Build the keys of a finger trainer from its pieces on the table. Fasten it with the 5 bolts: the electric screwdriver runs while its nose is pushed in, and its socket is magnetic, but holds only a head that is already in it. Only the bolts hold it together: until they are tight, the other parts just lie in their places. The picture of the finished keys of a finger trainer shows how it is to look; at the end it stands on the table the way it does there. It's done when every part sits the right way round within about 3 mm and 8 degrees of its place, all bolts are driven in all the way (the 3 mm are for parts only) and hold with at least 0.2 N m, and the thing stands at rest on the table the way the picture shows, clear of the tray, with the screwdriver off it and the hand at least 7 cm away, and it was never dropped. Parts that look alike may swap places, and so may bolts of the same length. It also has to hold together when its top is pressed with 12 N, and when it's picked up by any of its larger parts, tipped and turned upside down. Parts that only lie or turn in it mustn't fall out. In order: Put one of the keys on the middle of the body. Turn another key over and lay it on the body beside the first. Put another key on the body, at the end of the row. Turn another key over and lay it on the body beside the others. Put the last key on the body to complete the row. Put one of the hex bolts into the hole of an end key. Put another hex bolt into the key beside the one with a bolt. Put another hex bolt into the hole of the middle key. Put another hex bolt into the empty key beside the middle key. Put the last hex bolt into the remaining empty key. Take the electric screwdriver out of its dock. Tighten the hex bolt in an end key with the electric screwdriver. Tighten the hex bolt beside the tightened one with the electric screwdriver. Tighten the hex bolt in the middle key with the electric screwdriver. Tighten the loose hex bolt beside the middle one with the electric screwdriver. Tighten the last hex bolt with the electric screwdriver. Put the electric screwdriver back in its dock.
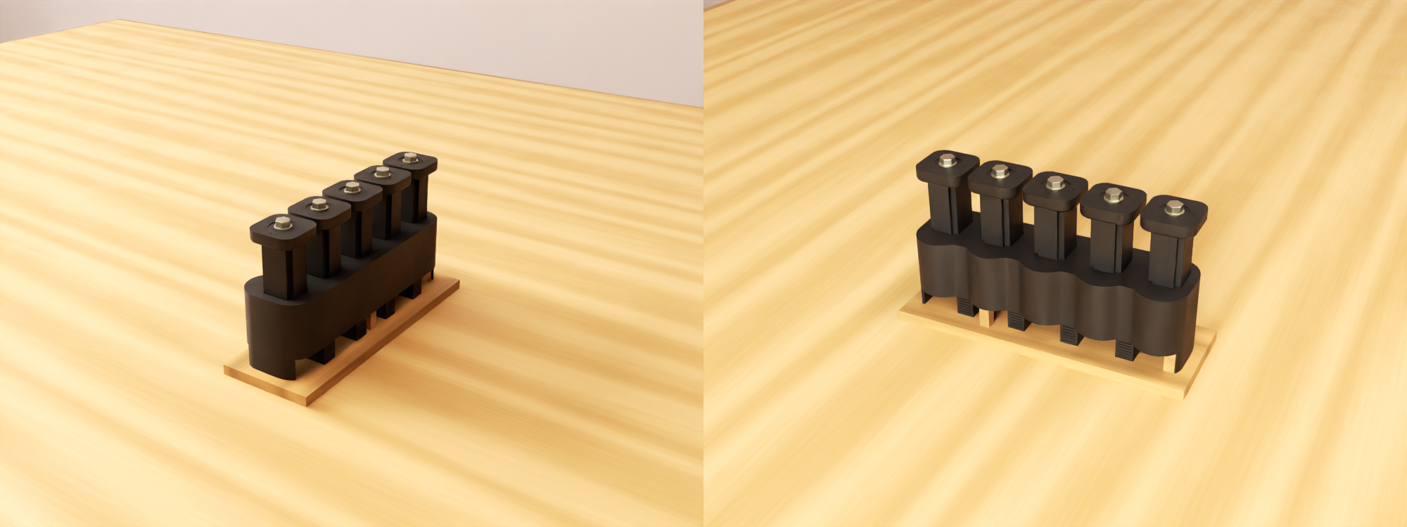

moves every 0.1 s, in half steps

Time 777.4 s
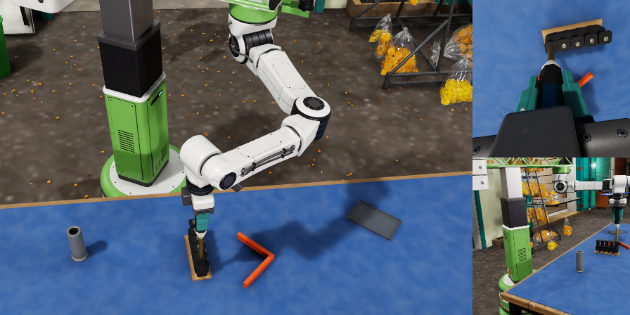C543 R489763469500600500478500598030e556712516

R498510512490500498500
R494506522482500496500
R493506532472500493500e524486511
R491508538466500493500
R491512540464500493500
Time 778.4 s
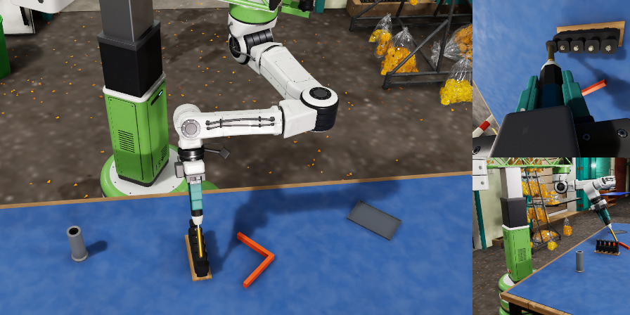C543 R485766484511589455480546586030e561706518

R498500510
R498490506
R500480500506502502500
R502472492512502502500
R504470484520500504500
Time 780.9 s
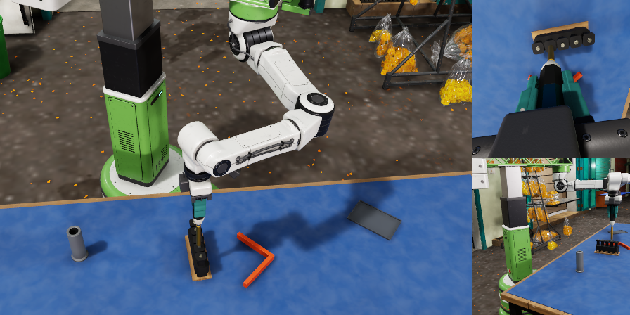C543 R487759476500600500478500598030e558709517

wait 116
R500498500
R500500500
R500502500
R500504500
hold
R500500502
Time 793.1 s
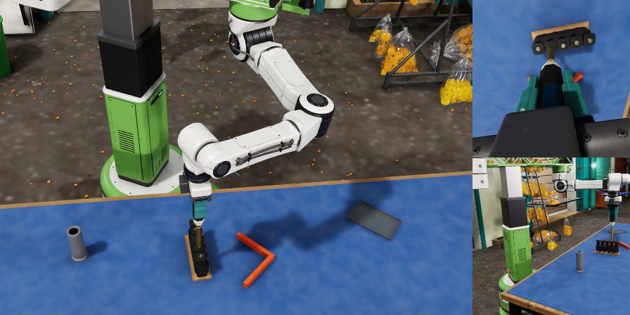C543 R487760476500600500478500598030e558710517

R502500502
hold
hold
hold
hold
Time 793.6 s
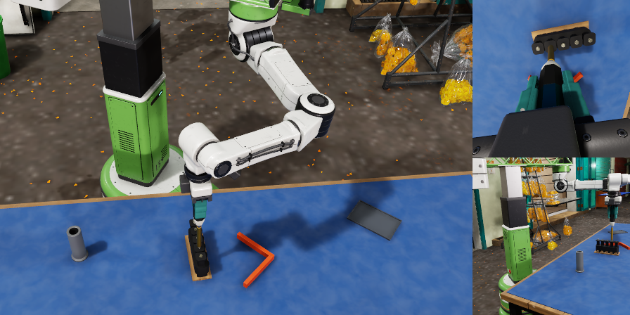C543 R487760476500600500478500598030e558710517

hold
hold
hold
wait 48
R502502502
R502504500
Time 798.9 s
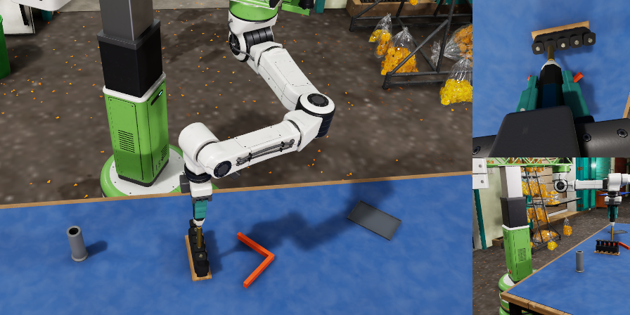C543 R487760476500600500478500598030e558710517

R500506500
R500508500
hold
R500506500
hold
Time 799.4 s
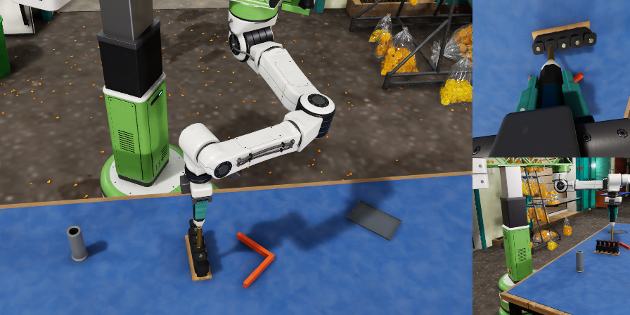C543 R487761476500600500478500598030e558711517

hold
hold
hold
hold
hold
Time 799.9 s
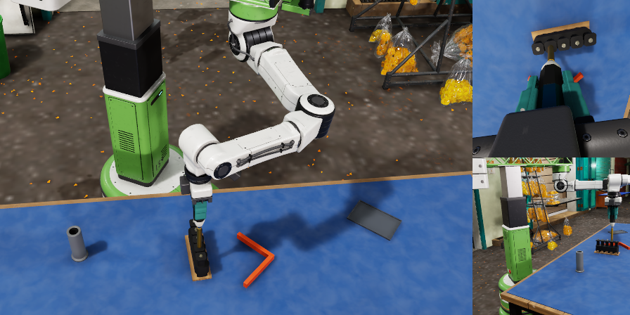C543 R487761476500600500478500598030e558711517

hold
hold
hold
hold
hold
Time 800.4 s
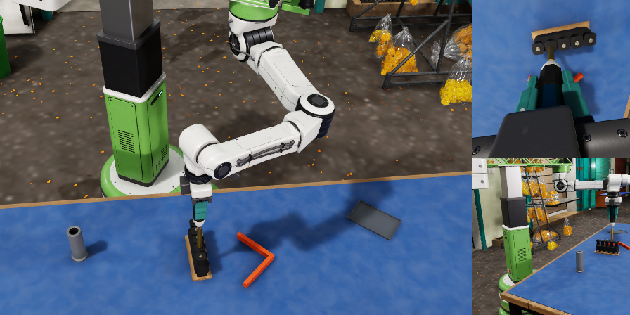C543 R487761476500600500478500598030e558711517

hold
hold
hold
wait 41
R500506502
R500510502
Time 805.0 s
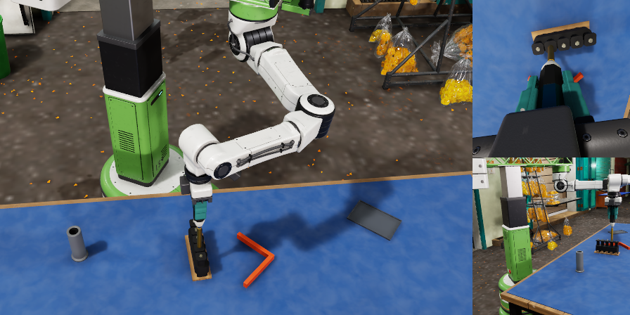C543 R487761476500600500478500598030e558711517

R500510502
R500508500
R500508500
R500510500
R500510502
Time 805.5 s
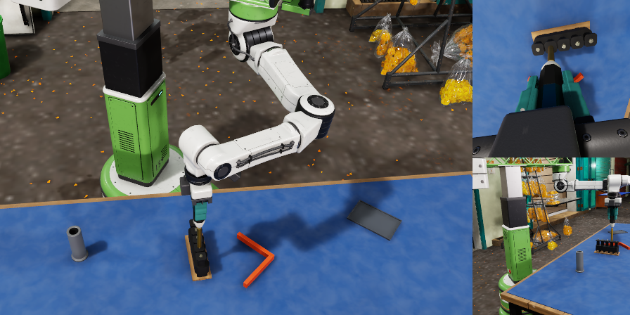C543 R487762476500600500478500598030e558711517

hold
R500510502
R500510500
R500512500
R500514500
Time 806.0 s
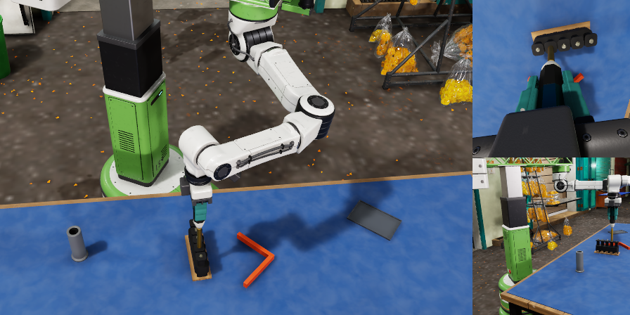C543 R487762476500600500478500598030e558712517

hold
R502516500
hold
R500518498
hold
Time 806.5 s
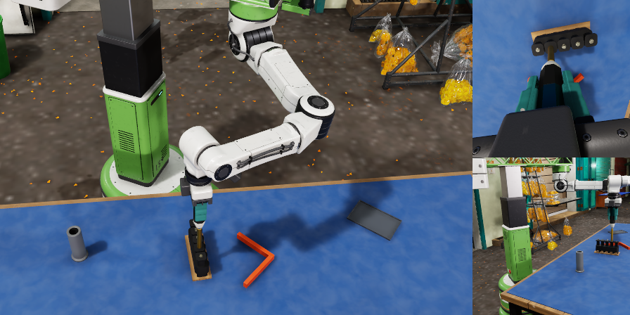C543 R487763476500600500478500598030e558712517

R500520500
hold
hold
hold
hold
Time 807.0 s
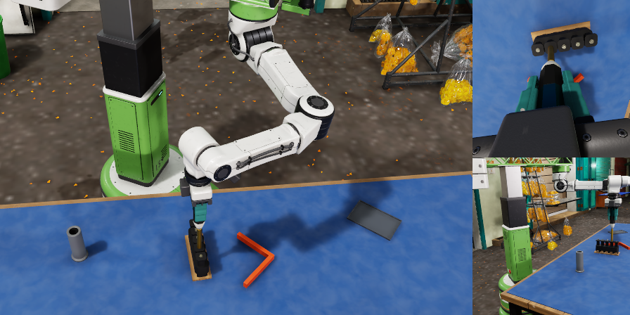C543 R487763476500600500478500598030e558712517

hold
hold
hold
hold
hold
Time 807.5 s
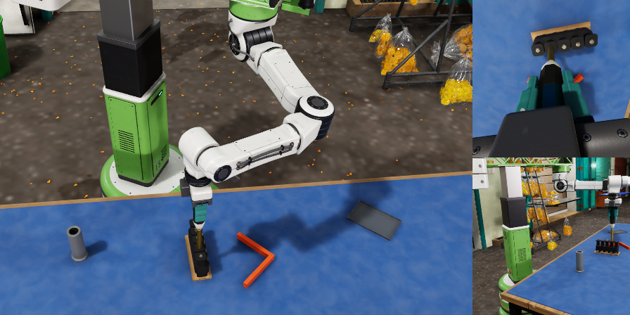C543 R487763476500600500478500598030e558712517

hold
R500516500500500500500
hold
hold
hold
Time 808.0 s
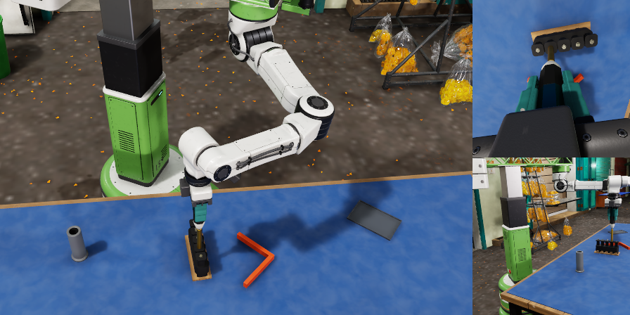C543 R487763476500600500478500597030e558712517

hold
hold
hold
hold
hold
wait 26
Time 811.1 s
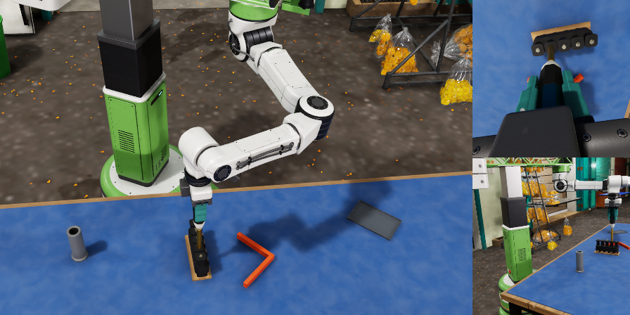C543 R487763476500600500478500597030e558712517

hold
hold
hold
hold
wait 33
R500512508494500498500
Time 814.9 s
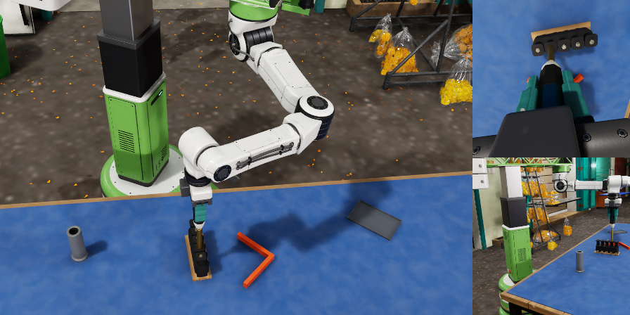C543 R487763476500600500478500597030e558712517

R498506520484500496500
R495504532476500495500
R491506540468500493500
R489510544466500491500e510480506
R491512544464500491500
